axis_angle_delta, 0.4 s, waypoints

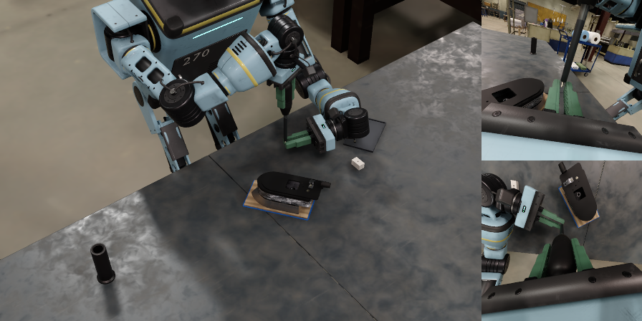R 470 8 1050, 1 0 -100, 34 -94 0, 35. L 474 17 891, -33 -94 -8, -94 34 0, 9. Base. Camera 1572 -868 2164, -61 40 -69, 58 81 -4

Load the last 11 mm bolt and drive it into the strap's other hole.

right position: 0.0 0.0 0.0; rotation: -0.94 -0.10 0.34 0.4; gripper: 0.0
left position: 0.0 0.3 0.0; rotation: 0.65 0.72 -0.25 0.2; gripper: 1.2
base: 0.0 0.0 0.0
